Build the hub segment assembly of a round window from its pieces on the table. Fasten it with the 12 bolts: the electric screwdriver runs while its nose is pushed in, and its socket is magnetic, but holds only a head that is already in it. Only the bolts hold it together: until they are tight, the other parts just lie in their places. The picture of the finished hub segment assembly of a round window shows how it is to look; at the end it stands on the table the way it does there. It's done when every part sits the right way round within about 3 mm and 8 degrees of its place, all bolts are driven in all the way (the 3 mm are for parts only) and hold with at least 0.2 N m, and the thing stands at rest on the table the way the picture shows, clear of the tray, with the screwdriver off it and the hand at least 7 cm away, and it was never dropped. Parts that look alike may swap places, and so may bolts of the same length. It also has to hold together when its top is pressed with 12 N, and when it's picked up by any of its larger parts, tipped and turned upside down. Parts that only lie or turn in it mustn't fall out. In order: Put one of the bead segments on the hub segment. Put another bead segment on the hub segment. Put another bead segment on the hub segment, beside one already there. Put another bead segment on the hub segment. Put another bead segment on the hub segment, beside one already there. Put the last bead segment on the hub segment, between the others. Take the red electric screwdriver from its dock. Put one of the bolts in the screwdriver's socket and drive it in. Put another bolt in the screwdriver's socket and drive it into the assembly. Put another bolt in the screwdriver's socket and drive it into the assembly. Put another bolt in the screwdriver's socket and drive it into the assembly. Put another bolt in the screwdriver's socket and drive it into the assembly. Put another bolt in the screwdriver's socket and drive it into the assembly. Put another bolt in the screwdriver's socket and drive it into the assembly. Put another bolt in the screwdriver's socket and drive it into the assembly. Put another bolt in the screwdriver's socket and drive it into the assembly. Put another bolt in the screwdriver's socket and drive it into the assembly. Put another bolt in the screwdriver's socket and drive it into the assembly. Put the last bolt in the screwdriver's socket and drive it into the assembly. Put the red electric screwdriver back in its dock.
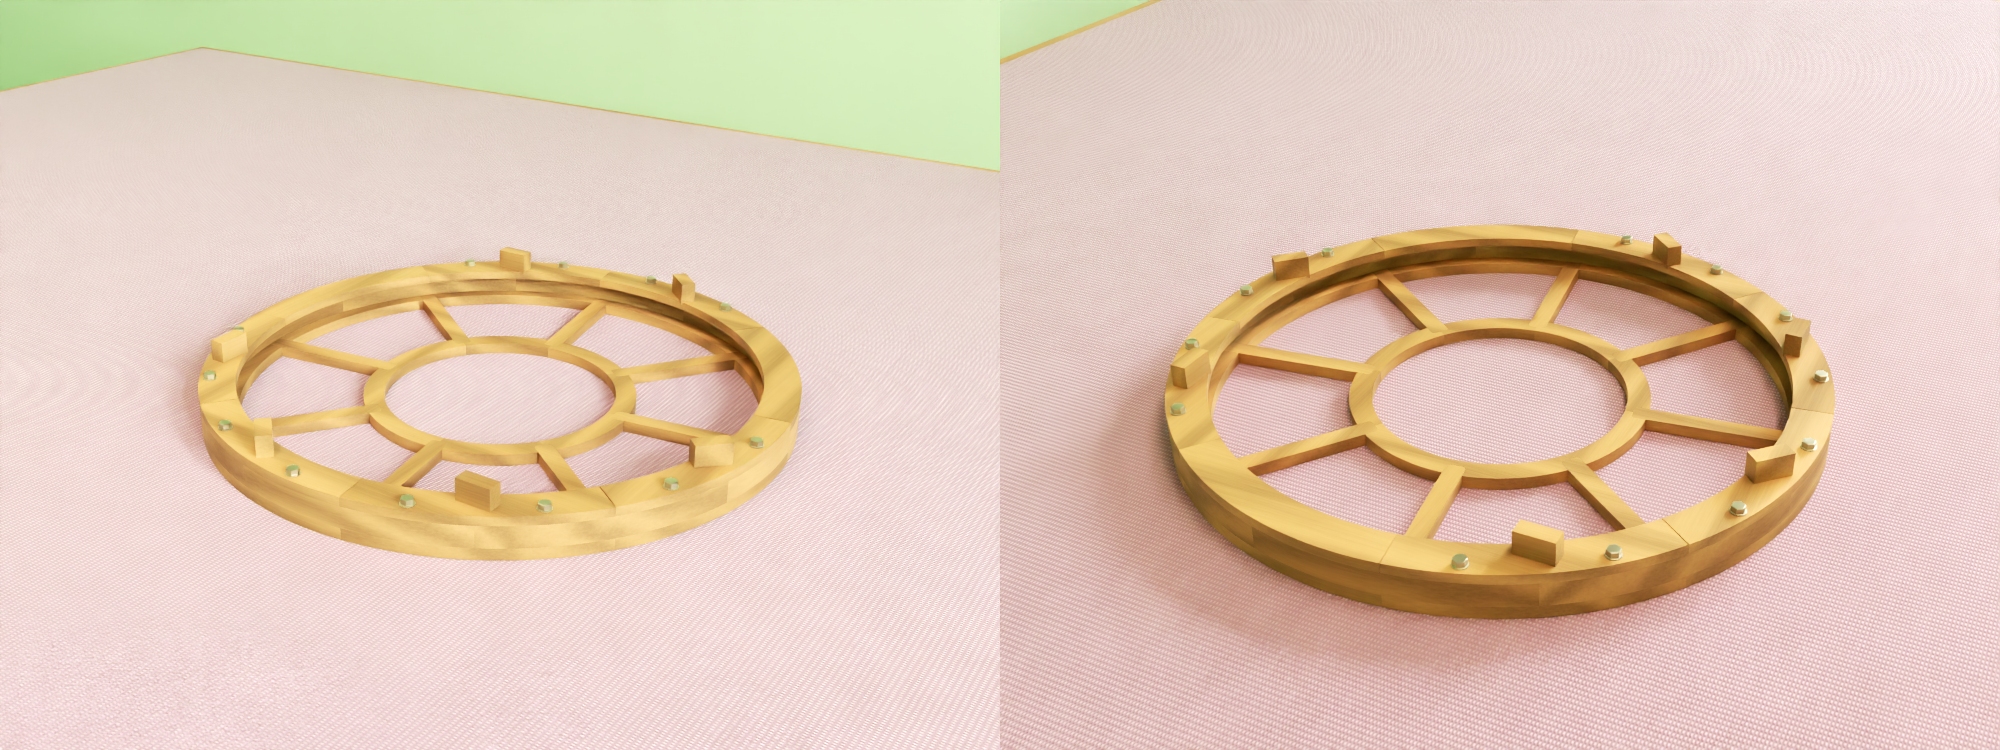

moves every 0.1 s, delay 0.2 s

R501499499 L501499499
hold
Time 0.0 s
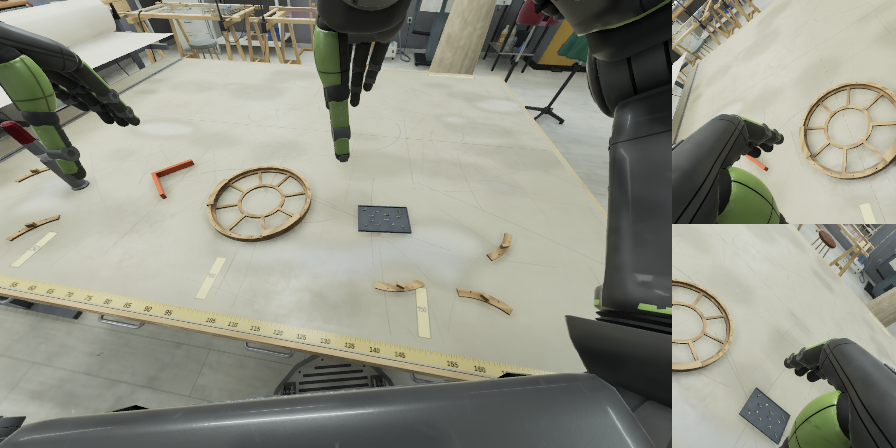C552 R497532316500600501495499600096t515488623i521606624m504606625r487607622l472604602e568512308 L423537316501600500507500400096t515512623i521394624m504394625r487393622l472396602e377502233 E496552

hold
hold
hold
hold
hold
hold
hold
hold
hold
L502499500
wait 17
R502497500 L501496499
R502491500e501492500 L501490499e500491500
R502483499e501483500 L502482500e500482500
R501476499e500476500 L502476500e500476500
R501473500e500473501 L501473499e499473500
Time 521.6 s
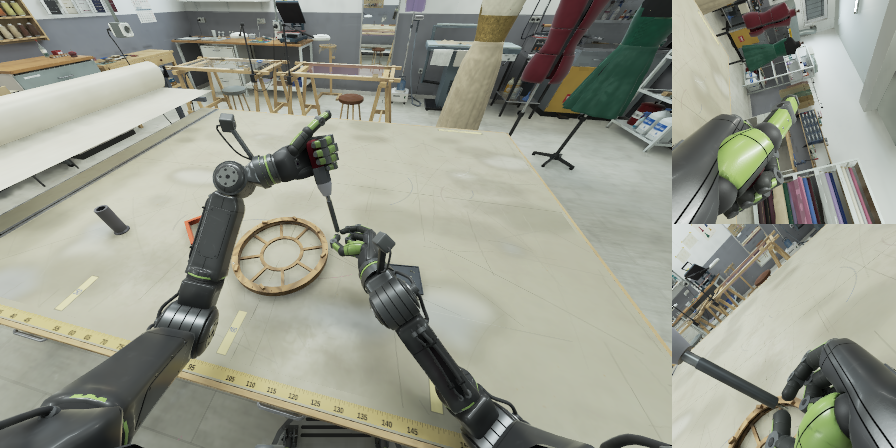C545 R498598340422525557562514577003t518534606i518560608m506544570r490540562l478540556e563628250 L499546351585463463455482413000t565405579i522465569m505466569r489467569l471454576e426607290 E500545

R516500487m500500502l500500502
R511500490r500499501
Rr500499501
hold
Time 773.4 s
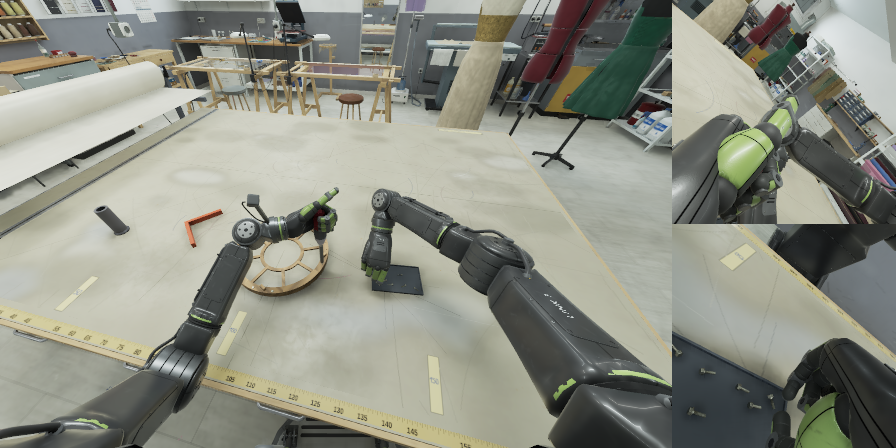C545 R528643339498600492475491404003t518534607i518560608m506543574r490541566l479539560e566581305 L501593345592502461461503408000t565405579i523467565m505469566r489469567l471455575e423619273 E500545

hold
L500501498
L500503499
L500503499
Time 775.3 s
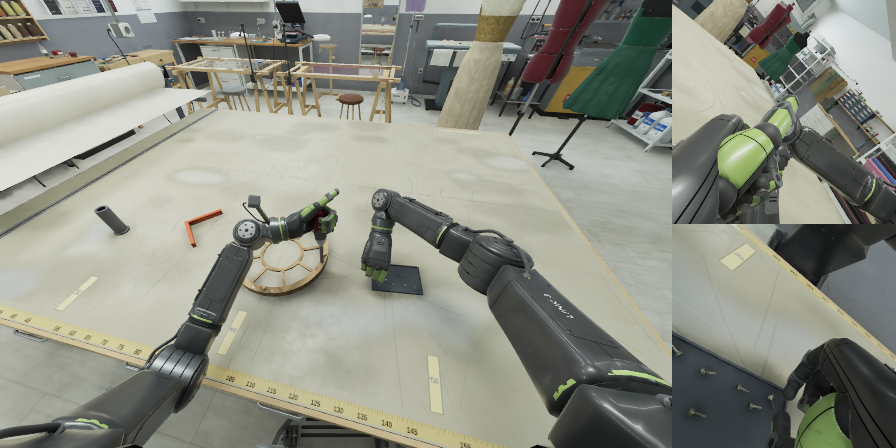C545 R528643340498600492475491404003t518534607i518560608m506543574r490541566l479539560e566581306 L501594345592503462461504408000t565405579i523467565m505469566r489469567l471455576e423619273 E500545

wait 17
L500502499
L500503499
L500504499
L500504499
L499501499
L499502499
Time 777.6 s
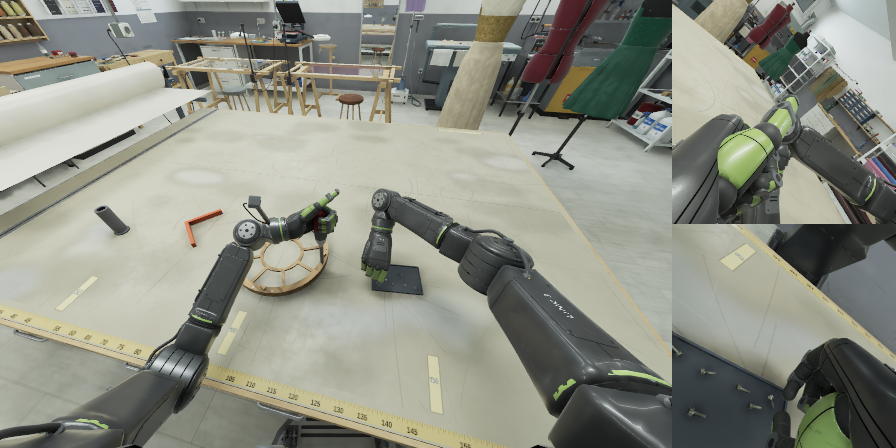C545 R528643340498600492475491404003t518534607i518560608m506543574r490541566l479539560e565581306 L501595345592504462461503408000t565405579i523467565m505469566r489469567l471455576e423619273 E500545

L500503499
L500503499
L500504499
hold
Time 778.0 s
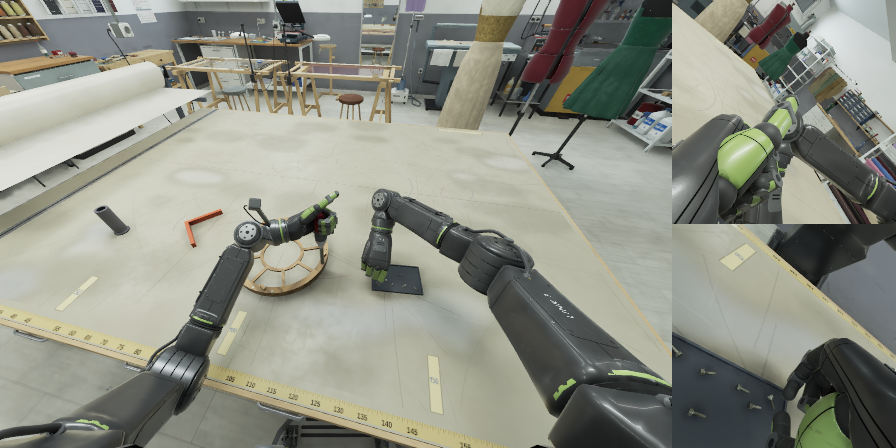C545 R528643340498600492475492404003t518534607i518560608m506543574r490541566l479539560e566581305 L501596345592503461461504408000t565405579i523467565m505469566r489469567l471455576e423619273 E500545

L500503500
L500504500
hold
L499504499
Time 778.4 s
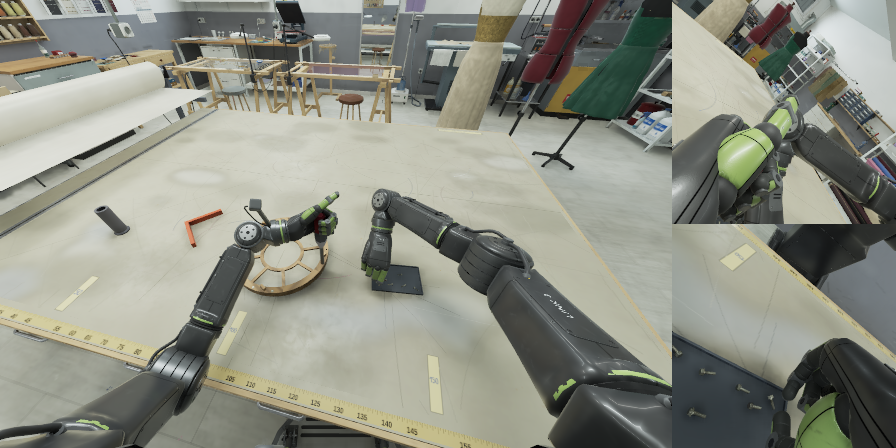C545 R528643340498600492475491404003t518534607i518560608m506543574r490541566l479539560e565581306 L501596345592503462461504408000t565405579i523467565m505469566r489469567l471455576e423619273 E500545

hold
hold
L500504499
hold
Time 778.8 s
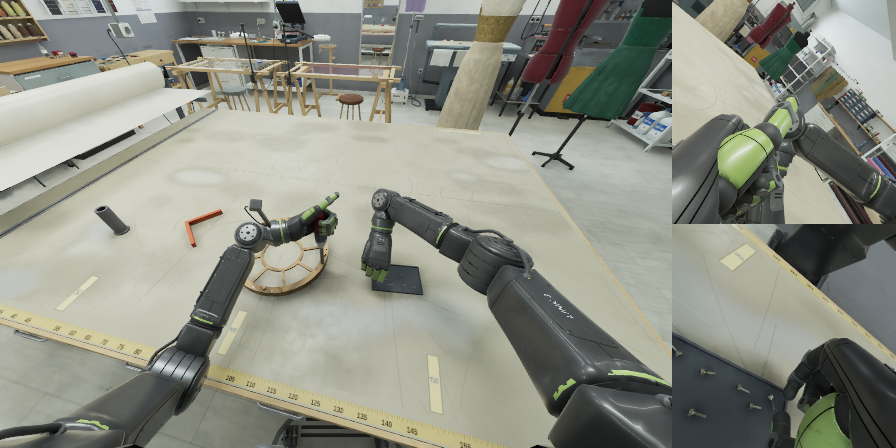C545 R528643340498600492475491404003t518534607i518560608m506543574r490541566l479539560e565581306 L501597345592503462461504408000t565405579i523467565m505469566r489469567l472455576e423620273 E500545

L499504499
hold
L499504500
hold
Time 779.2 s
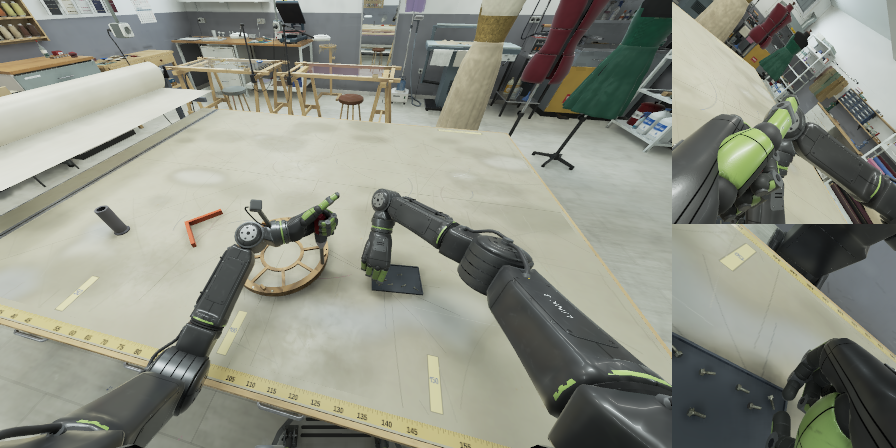C545 R528643340498600492475491404003t518534607i518560608m506543574r490541566l479539560e565581306 L501597345592504462461504408000t565405579i523467565m505469566r489469567l472455576e423620273 E500545

L500504499
hold
L499505499
hold
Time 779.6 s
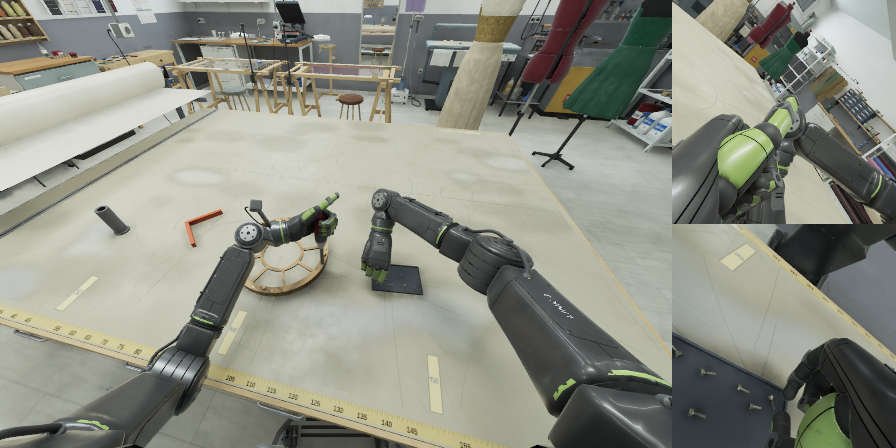C545 R528643340498600492475491404003t518534607i518560608m506543574r490541566l479539560e565581306 L501597345592504462461504408000t565405579i523467565m505469566r489469567l472455576e423620273 E500545

L499504500
hold
hold
L499504499
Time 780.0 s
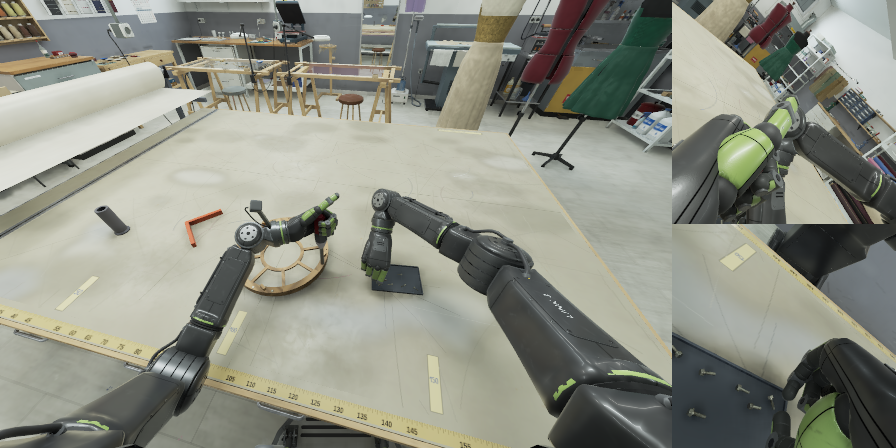C545 R528643340498600492475491404003t518534607i518560608m506543574r490541566l479539560e565581306 L501597345592504462461504408000t565405579i523467565m505469566r489469567l472455576e423620273 E500545

hold
hold
L500505500
hold
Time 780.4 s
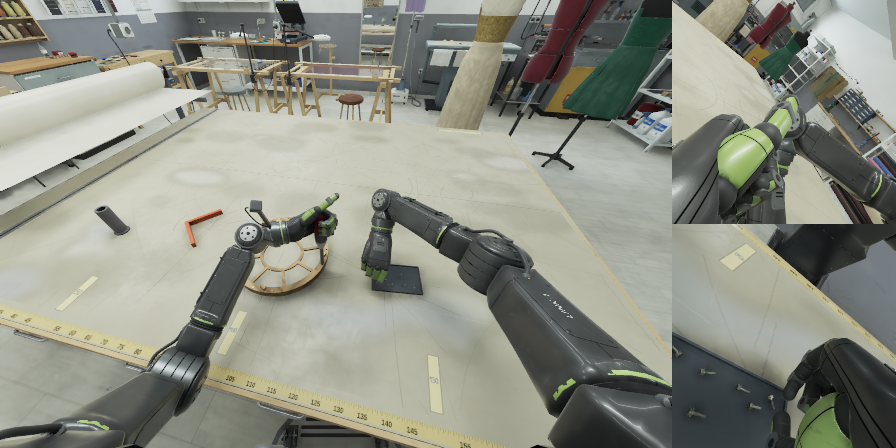C545 R528643340498600492475491404003t518534607i518560608m506543574r490541566l479539560e565581306 L501597345592504462461504408000t565405579i523467565m505469566r489469567l472455576e423620272 E500545

L499504499
hold
hold
L499504500
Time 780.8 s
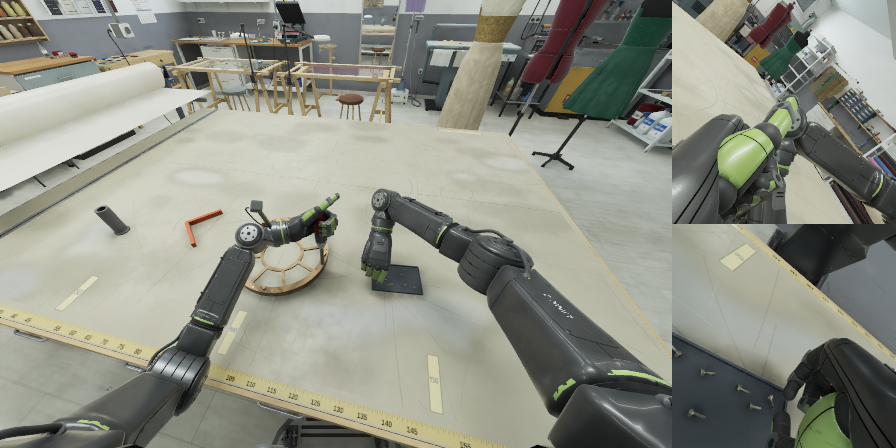C545 R528643340498600492475491404003t518534607i518560608m506543574r490541566l479539560e565581306 L501598345592504462461504408000t565405579i523467565m505469566r489469567l472455576e423620273 E500545

hold
L500505499
hold
L499504499
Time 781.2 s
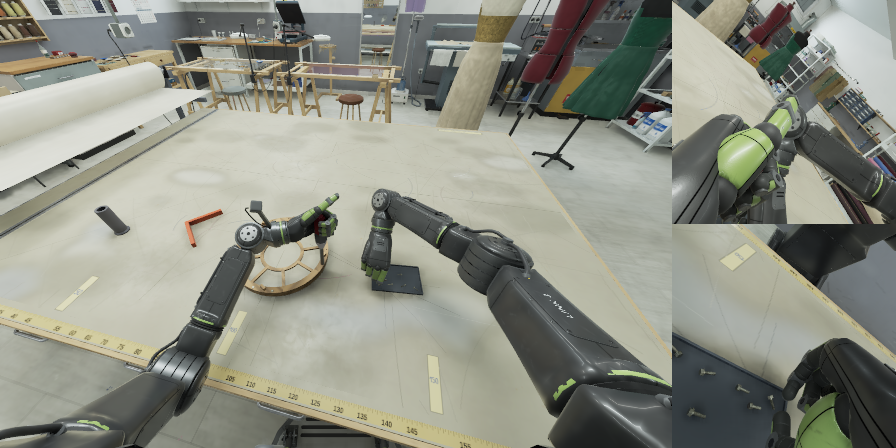C545 R528643340498600492475491404003t518534607i518560608m506543574r490541566l479539560e565581306 L501598345592504462461504408000t565405579i523467565m505469566r489469567l472455576e423620272 E500545

L499504500
hold
hold
hold
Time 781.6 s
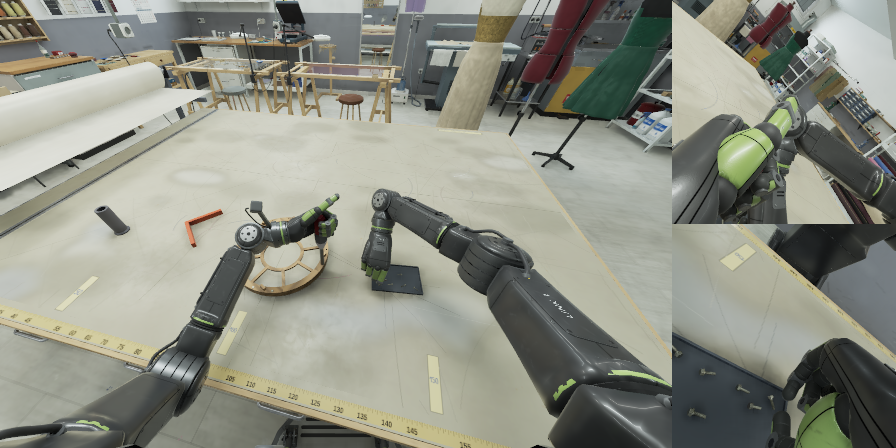C545 R528643340498600492475491404003t518534607i518560608m506543574r490541566l479539560e565581306 L501598345592504462461504408000t565405579i523467565m505469566r489469567l472455576e423620272 E500545

hold
hold
hold
Le512506496
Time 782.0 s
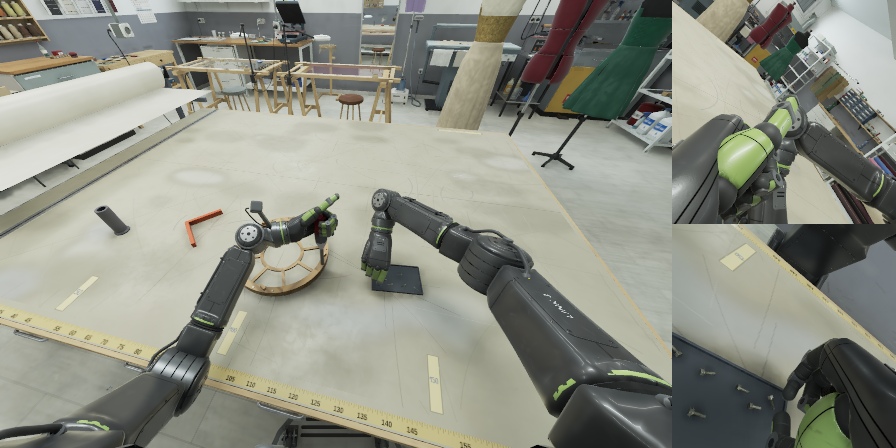C545 R528643340498600492475491404003t518534607i518560608m506543574r490541566l479539560e565581306 L501598345592504462462504408000t565405579i523467565m505469566r489469567l472455576e423620272 E500545

hold
hold
hold
L499504499
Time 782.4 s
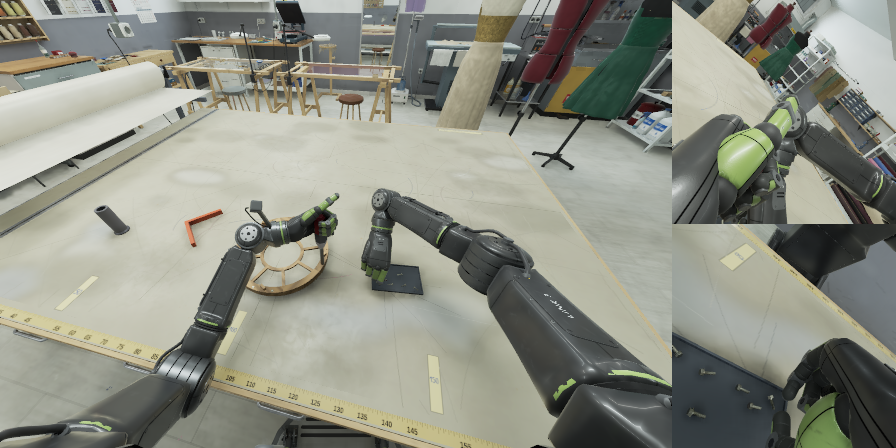C545 R528642340498600492475491404003t518534607i518560608m506543574r490541566l479539560e565581306 L501597345592504462462504408000t565405579i523467565m505469566r489469567l472455576e426621272 E500545

hold
hold
hold
hold
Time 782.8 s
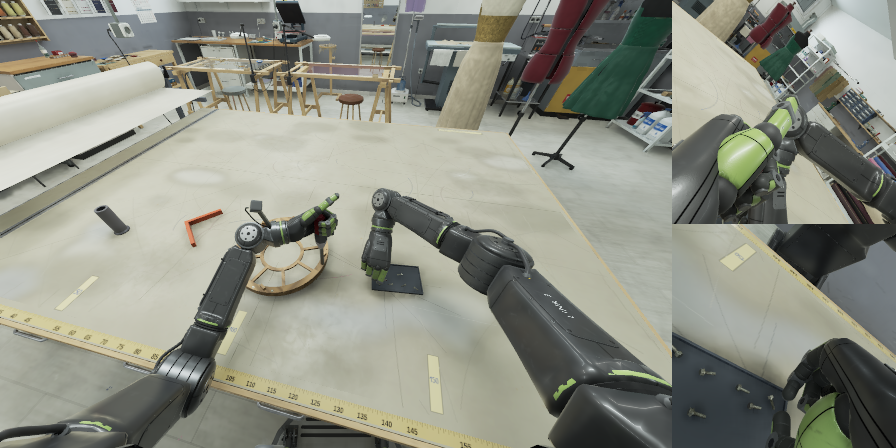C545 R528642340498600492475491404003t518534607i518560608m506543574r490541566l479539560e566581306 L501598345592504462462504408000t565405579i523467565m505469566r489469567l472455576e426621272 E500545

hold
hold
hold
hold
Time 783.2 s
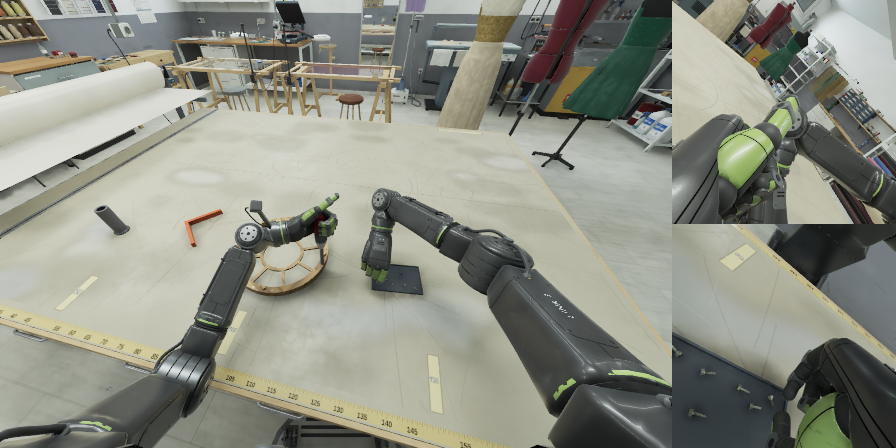C545 R528642340498600492475491404003t518534607i518560608m506543574r490541566l479539560e565581306 L501598345592504462462504408000t565405579i523467565m505469566r489469567l472455576e426621272 E500545

hold
hold
hold
hold
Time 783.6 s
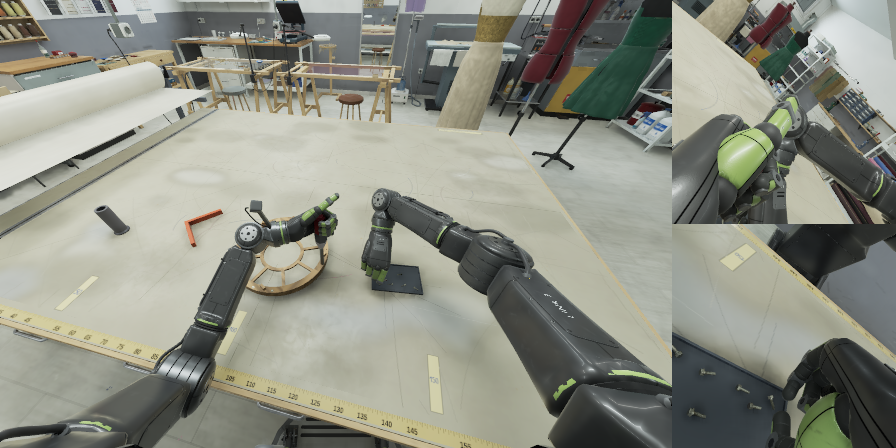C545 R528642340498600492475491404003t518534607i518560608m506543574r490541566l479539560e565581306 L501598345592504462462504408000t565405579i523467565m505469566r489469567l472455576e426621272 E500545

hold
hold
hold
hold
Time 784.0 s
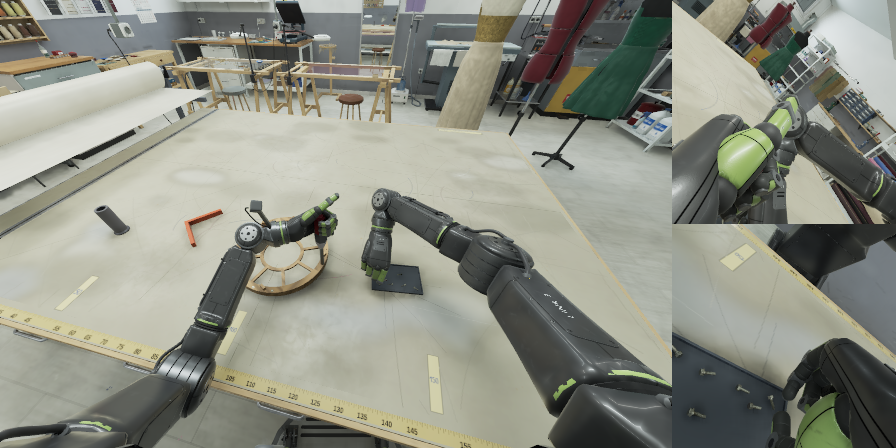C545 R528642340498600492475491404003t518534607i518560608m506543574r490541566l479539560e565581306 L501598345592504462462504408000t565405579i523467565m505469566r489469567l472455576e426621272 E500545

hold
hold
hold
hold
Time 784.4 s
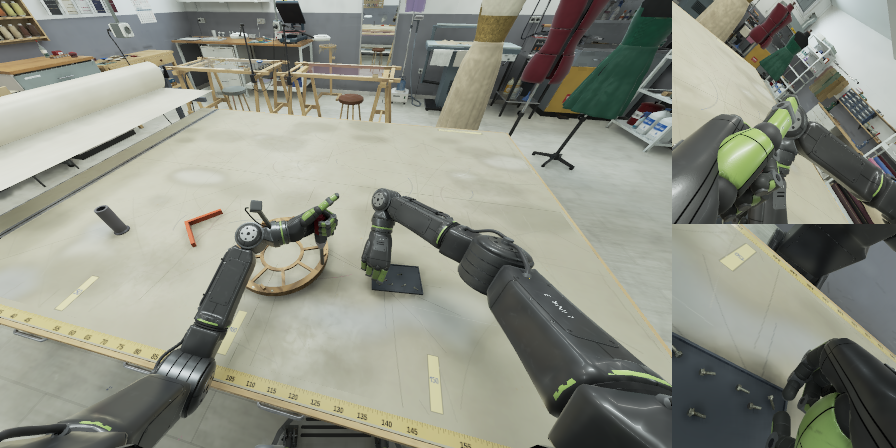C545 R528642340498600492475491404003t518534607i518560608m506543574r490541566l479539560e565581306 L501598345592504462462504408000t565405579i523467565m505469566r489469567l472455576e426621272 E500545

hold
hold
hold
hold
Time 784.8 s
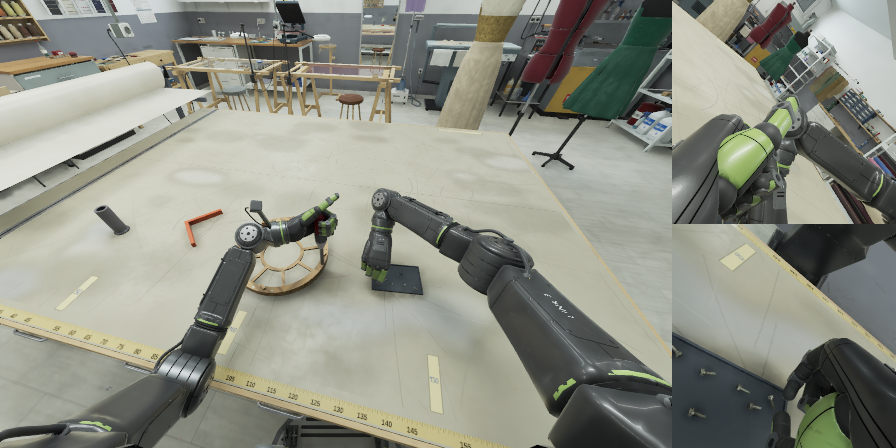C545 R528642340498600492475491404003t518534607i518560608m506543574r490541566l479539560e565581306 L501598345592504462462504408000t565405579i523467565m505469566r489469567l472455576e426621272 E500545

hold
hold
hold
hold
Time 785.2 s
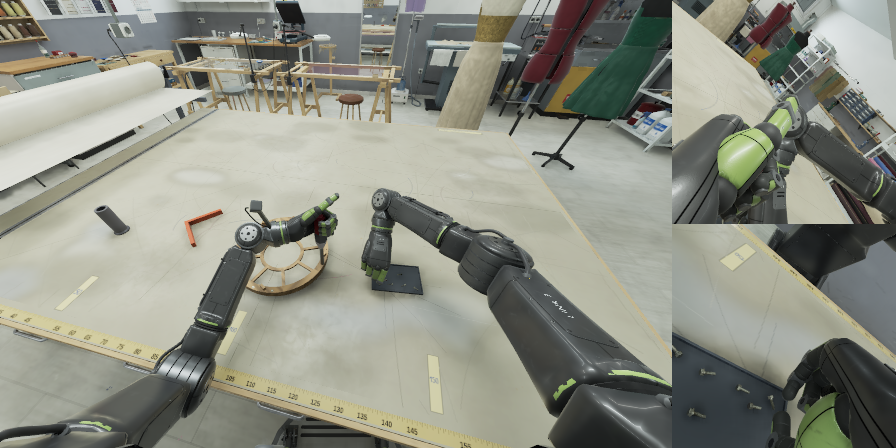C545 R528642340498600492475491404003t518534607i518560608m506543574r490541566l479539560e565581306 L501598345592504462462504408000t565405579i523467565m505469566r489469567l472455576e426621272 E500545

hold
hold
hold
hold
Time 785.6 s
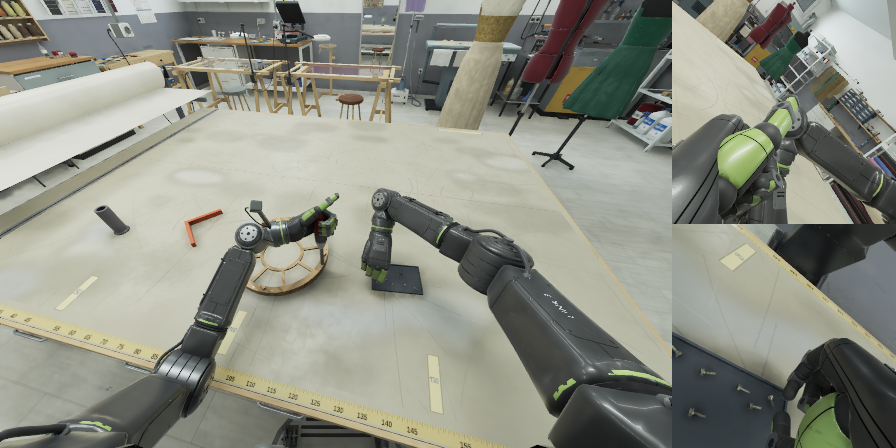C545 R528642340498600492475491404003t518534607i518560608m506543574r490541566l479539560e565581306 L501598345592504462462504408000t565405579i523467565m505469566r489469567l472455576e426621272 E500545

hold
hold
hold
hold
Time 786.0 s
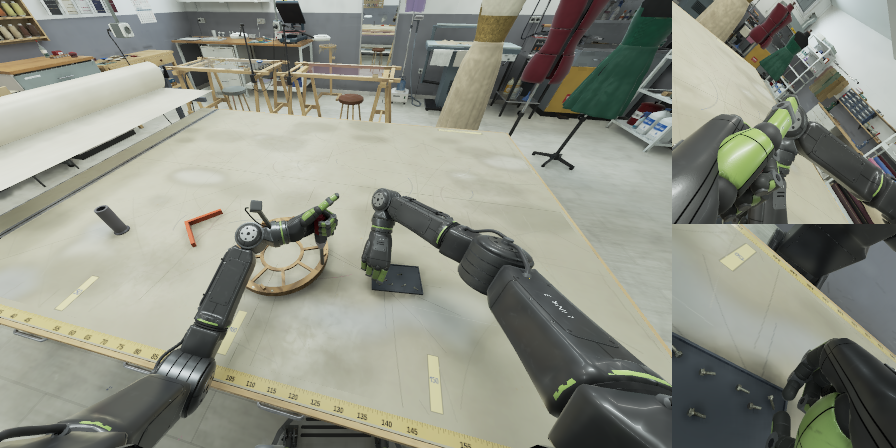C545 R528642340498600492475491404003t518534607i518560608m506543574r490541566l479539560e565581306 L501598345592504462462504408000t565405579i523467565m505469566r489469567l472455576e426621272 E500545

hold
hold
hold
hold
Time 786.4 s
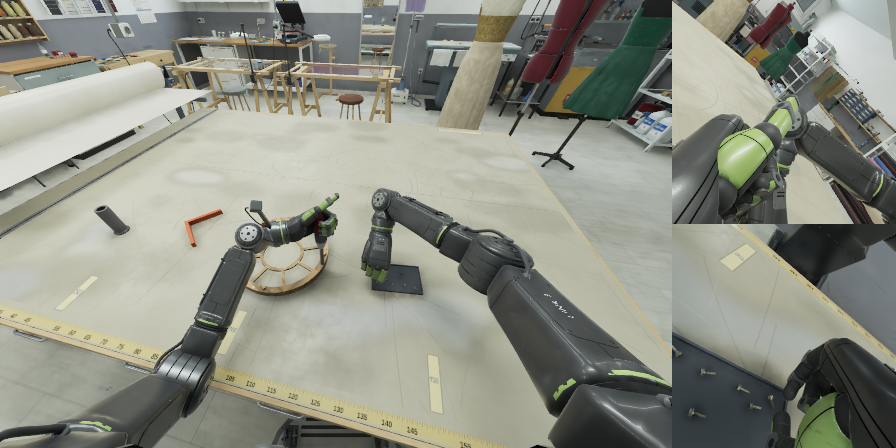C545 R528642340498600492475491404003t518534607i518560608m506543574r490541566l479539560e565581306 L501598345592504462462504408000t565405579i523467565m505469566r489469567l472455576e426621272 E500545

hold
hold
hold
hold
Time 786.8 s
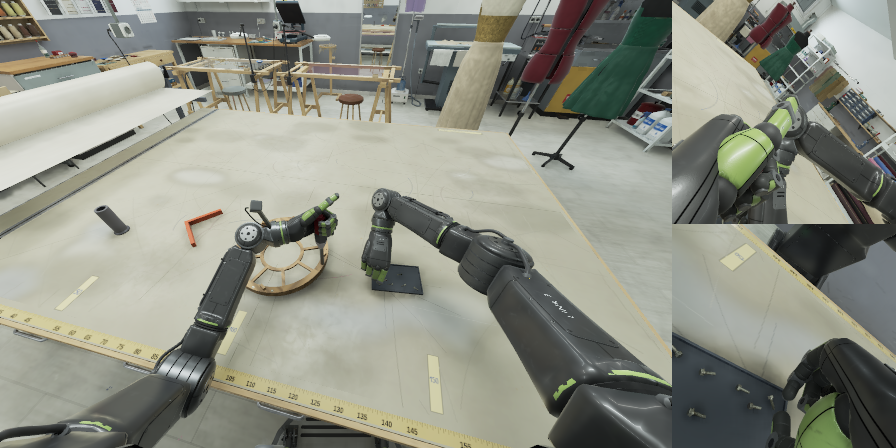C545 R528642340498600492475491404003t518534607i518560608m506543574r490541566l479539560e565581306 L501598345592504462462504408000t565405579i523467565m505469566r489469567l472455576e426621272 E500545

hold
hold
hold
hold
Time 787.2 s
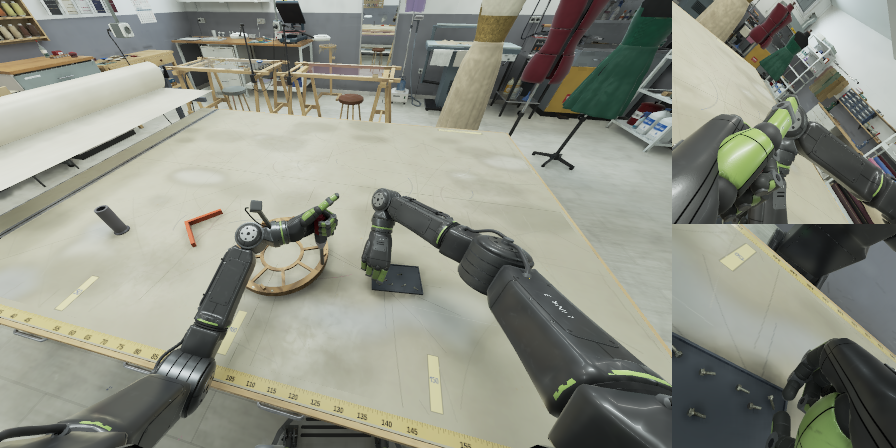C545 R528642340498600492475491404003t518534607i518560608m506543574r490541566l479539560e565581306 L501598345592504462462504408000t565405579i523467565m505469566r489469567l472455576e426621272 E500545

hold
hold
hold
hold
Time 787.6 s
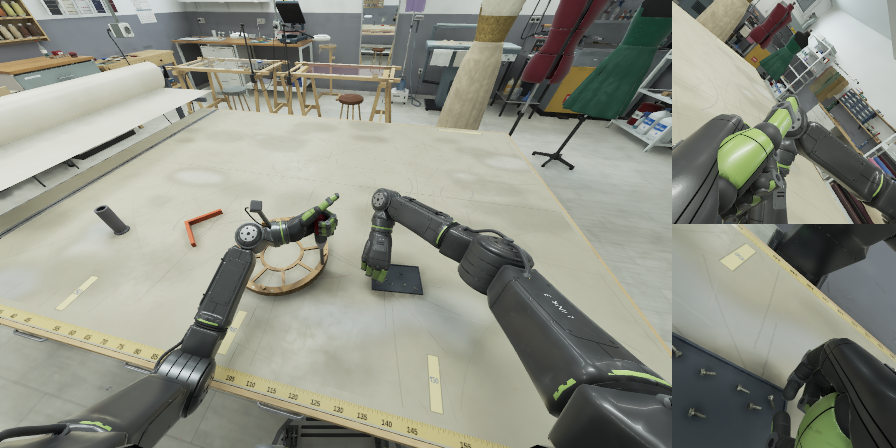C545 R528642340498600492475491404003t518534607i518560608m506543574r490541566l479539560e565581306 L501598345592504462462504408000t565405579i523467565m505469566r489469567l472455576e426621272 E500545

hold
hold
hold
hold
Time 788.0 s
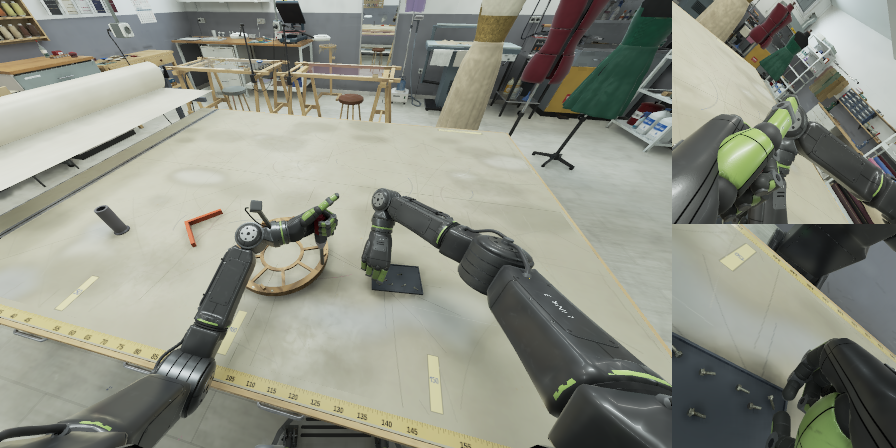C545 R528642340498600492475491404003t518534607i518560608m506543574r490541566l479539560e565581306 L501598345592504462462504408000t565405579i523467565m505469566r489469567l472455576e426621272 E500545

hold
hold
hold
hold
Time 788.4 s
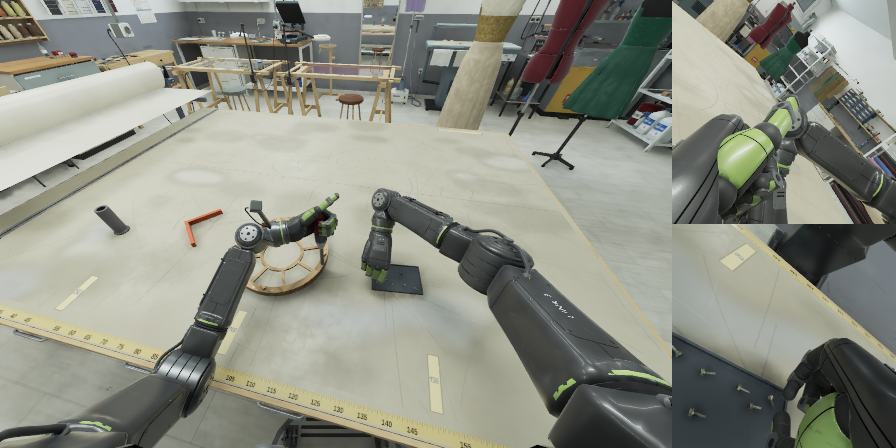C545 R528642340498600492475491404003t518534607i518560608m506543574r490541566l479539560e565581306 L501598345592504462462504408000t565405579i523467565m505469566r489469567l472455576e426621272 E500545

hold
hold
hold
hold
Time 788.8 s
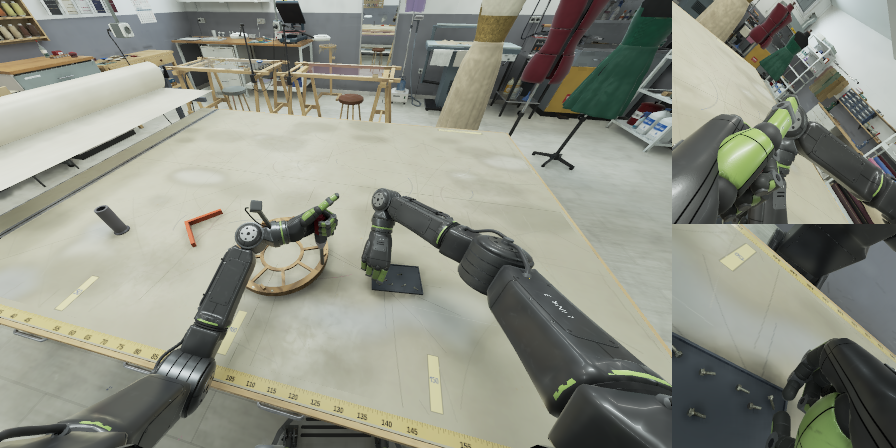C545 R528642340498600492475491404003t518534607i518560608m506543574r490541566l479539560e565581306 L501598345592504462462504408000t565405579i523467565m505469566r489469567l472455576e426621272 E500545

hold
hold
hold
hold
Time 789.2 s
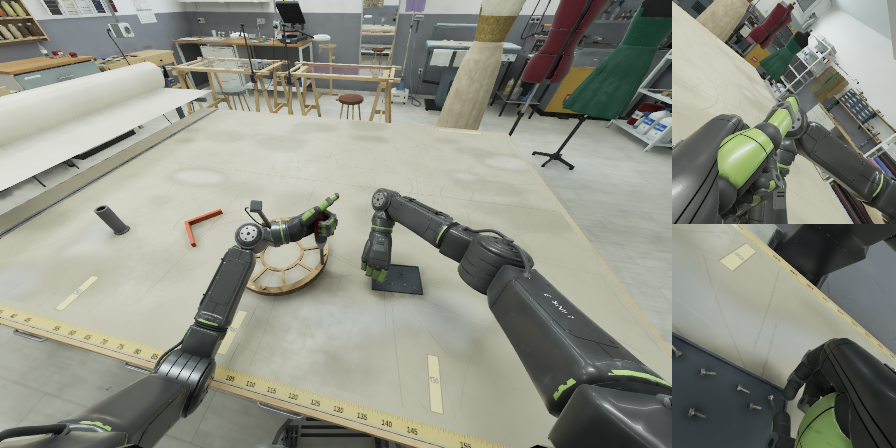C545 R528642340498600492475491404003t518534607i518560608m506543574r490541566l479539560e565581306 L501598345592504462462504408000t565405579i523467565m505469566r489469567l472455576e426621272 E500545

hold
hold
hold
hold
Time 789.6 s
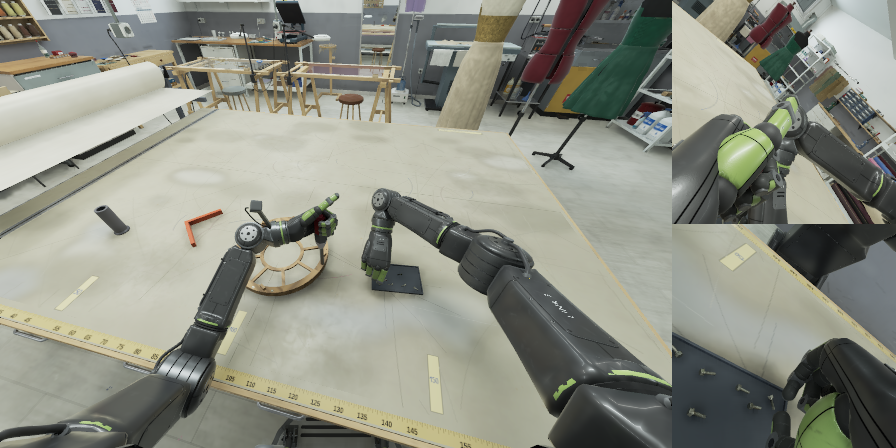C545 R528642340498600492475491404003t518534607i518560608m506543574r490541566l479539560e565581306 L501598345592504462462504408000t565405579i523467565m505469566r489469567l472455576e426621272 E500545

hold
hold
hold
hold
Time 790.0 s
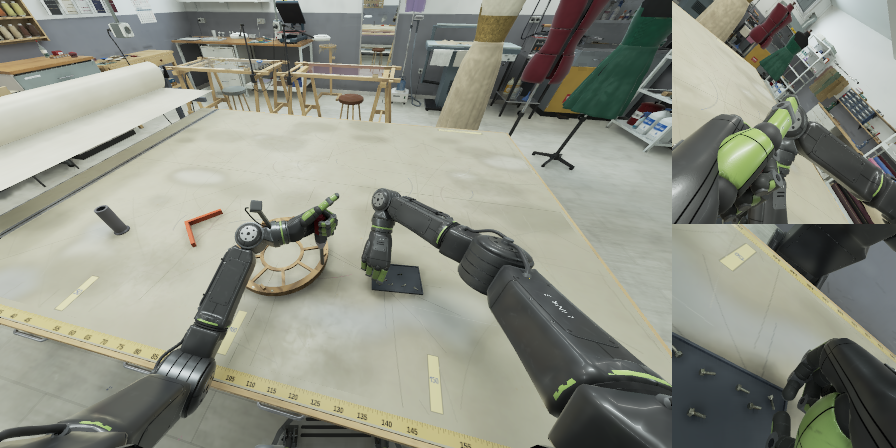C545 R528642340498600492475491404003t518534607i518560608m506543574r490541566l479539560e565581306 L501598345592504462462504408000t565405579i523467565m505469566r489469567l472455576e426621272 E500545

hold
hold
hold
hold
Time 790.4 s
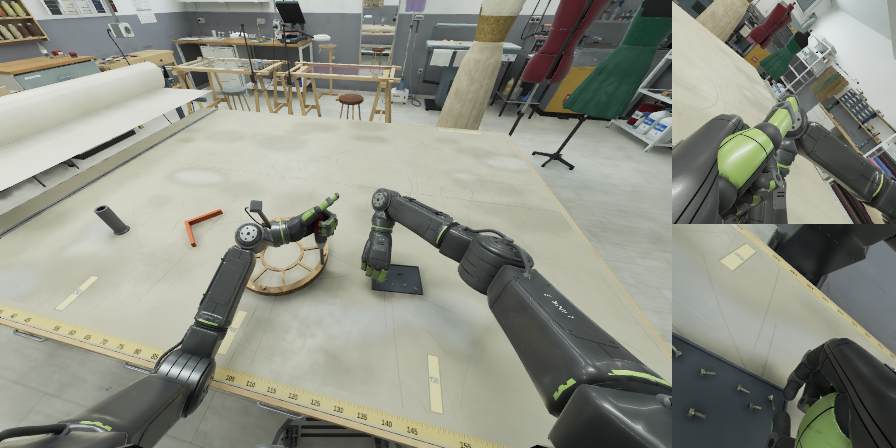C545 R528642340498600492475491404003t518534607i518560608m506543574r490541566l479539560e565581306 L501598345592504462462504408000t565405579i523467565m505469566r489469567l472455576e426621272 E500545

hold
hold
R502502499 L500503499
R506507498501499500500 L500502499
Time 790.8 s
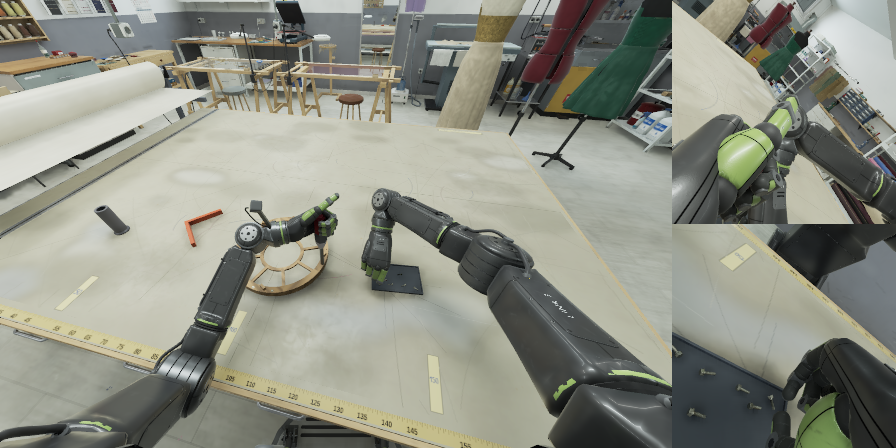C545 R528642340498600492475491404003t518534607i518560608m506543574r490541566l479539560e565581306 L501598345592504462462504408000t565405579i523467565m505469566r489469567l472455576e426621272 E500545

R508511497501498501500 L500500500
R508511496501498501500 L500498499
R507508497 L499498499
R503504498500499500500 L499498499
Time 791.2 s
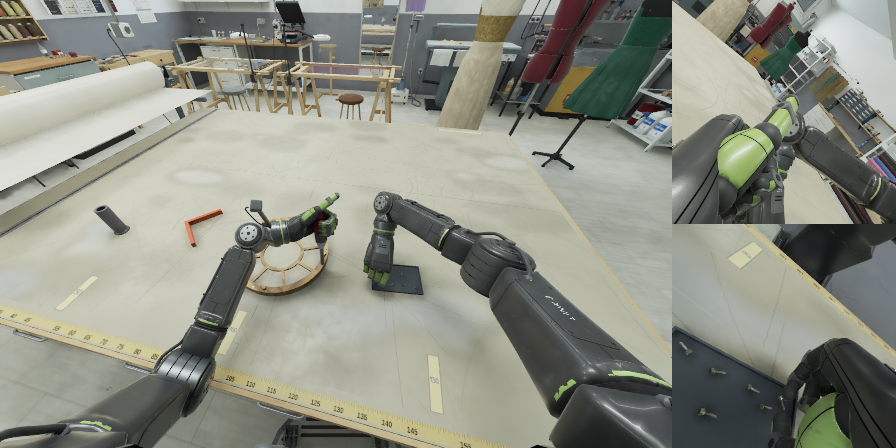C545 R531646339498600492477492403003t518534607i518560608m506543574r490541566l479539560e567583304 L501597345592504462462504408000t565405579i523467565m505469566r489469567l471455576e426620272 E500545

R500502499 L499498499
R499501499 L499498499
R500501499
R500502499
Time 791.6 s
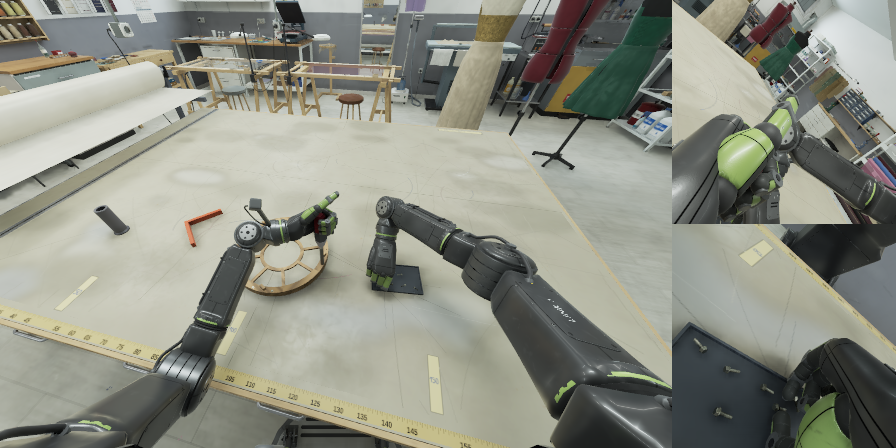C545 R532648338498600493478492403003t518534607i518560608m506543574r490541566l479539560e567584304 L501596345592503462461503408000t565405579i523467565m505469566r489469567l471455576e426620272 E500545

R500502499
R500502499
R500502499
hold
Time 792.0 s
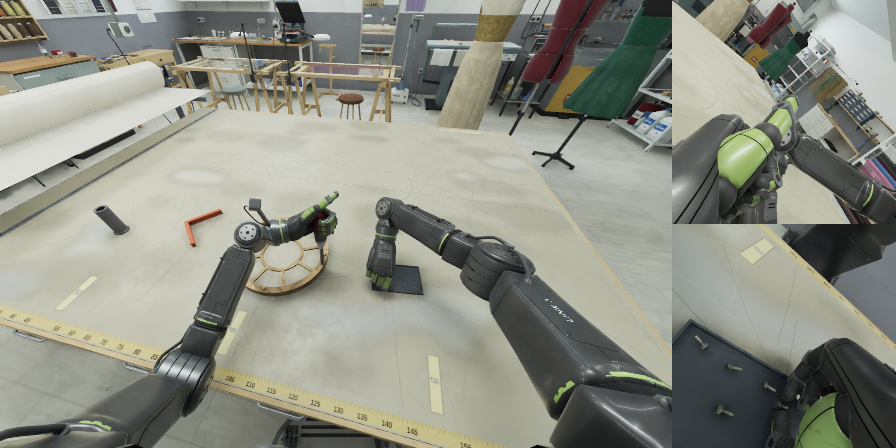C545 R532649339498600493478492403003t518534606i518560608m506543574r490541566l479539560e567584304 L501596345592503462461503408000t565405579i523467565m505469566r489469567l471455576e426620272 E500545

hold
R500502498t500503501i501496500
Rt500501500i500498499r500500499
Rt500504499i500496498m500500497r500500497l500501498
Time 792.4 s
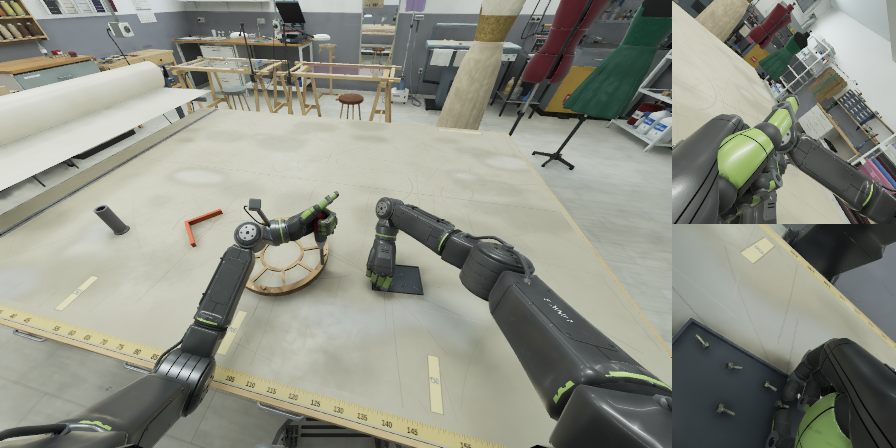C545 R532649339498600493478492403002t518535605i518560607m506543574r490541566l479539560e567584304 L501596345592503461461504408000t565405579i523467565m505469566r489469567l471455576e426620272 E500545

Rt501505498i501495497l501500497
Ri501495498m500500497r500500497l501501497
R500498499m500500497r500500497l501501497
R500500499t500502500m500500497e499497502
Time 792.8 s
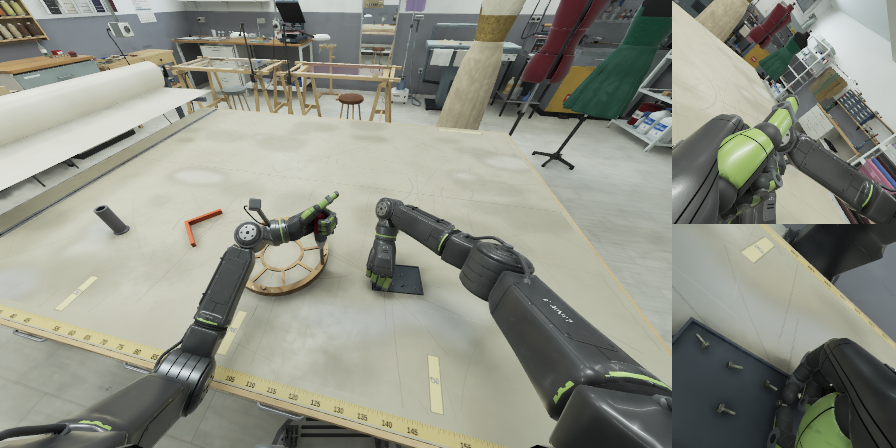C545 R532650339498600493478492403000t518538604i519556606m506543572r490541564l479539558e567584304 L501596345592503461461503408000t565405579i523467565m505469566r489469567l471455576e426620272 E500545

R500500499t500503500i500497500m500500497r500500497l500500498
R501499498m500500497r500500497l500500498
R500498498t500503499m500500497l500500498
R500498499t500504498i501496498m500500497r500501497l500501498
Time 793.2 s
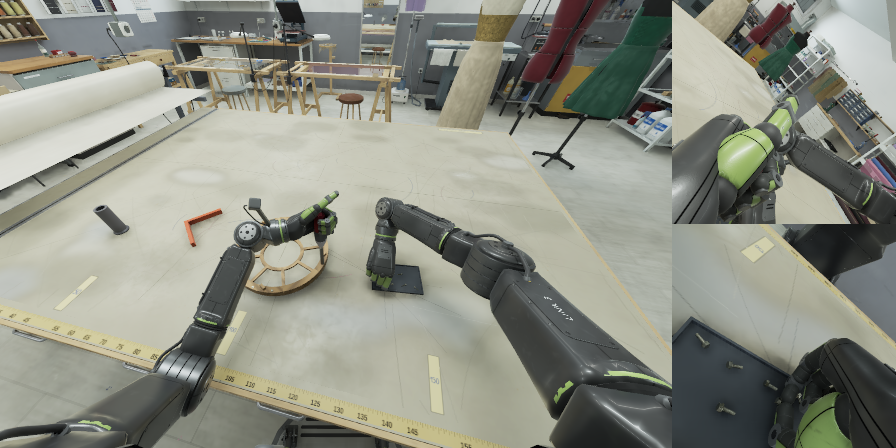C545 R532649339498600493478492403000t518540604i519554605m506543568r490541561l479540555e567583304 L501596345592503461461504408000t565405579i523467565m505469566r489469567l471455576e426620272 E500545

R500498499t500505498i501495498m500500497l500501498
R500497499m500501498
R500497499t500504499r499501499l500501499
R500496499m500501499
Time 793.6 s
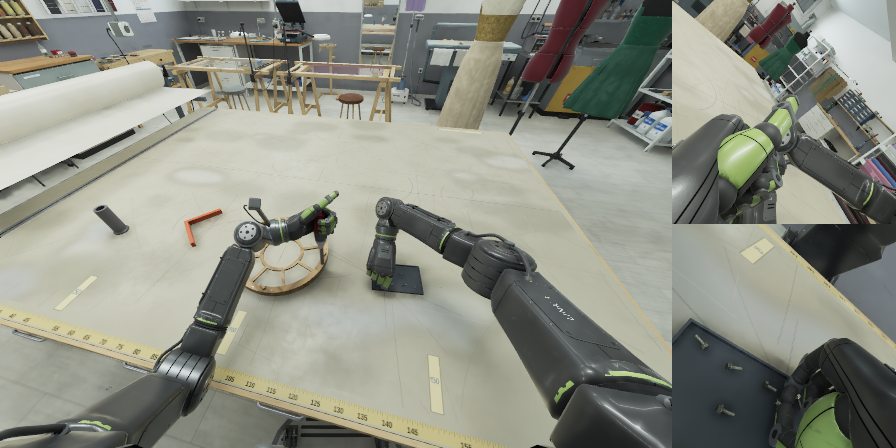C545 R532649339498600493478492403000t518541604i519554606m506544564r491541557l479541552e567583304 L501596345592503461461503408000t565405579i523467565m505469566r489469567l471455576e426620272 E500545

R500492498t501505498i501495497r499501499
R501488498r500501499
R500487499
R500487499
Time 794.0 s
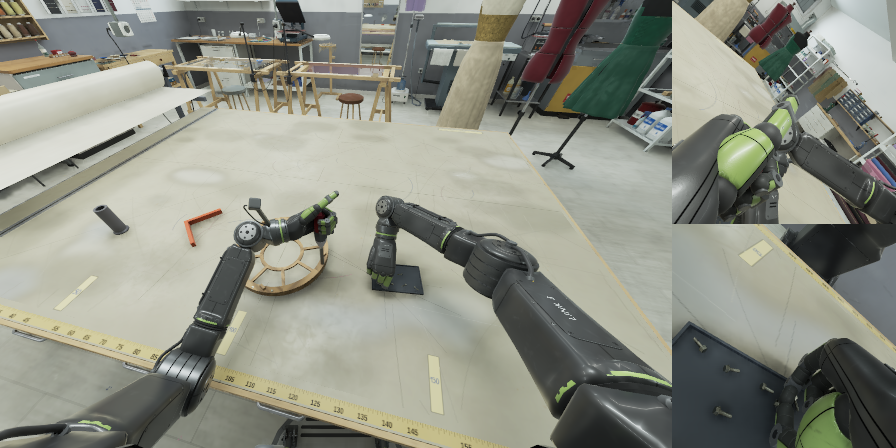C545 R532647338498600493478492403000t518541605i519553607m506545563r490542556l478542551e568582304 L501596345592502461461503408000t565405579i523467565m505469566r489469567l471455576e426620272 E500545

R500492499
hold
hold
hold
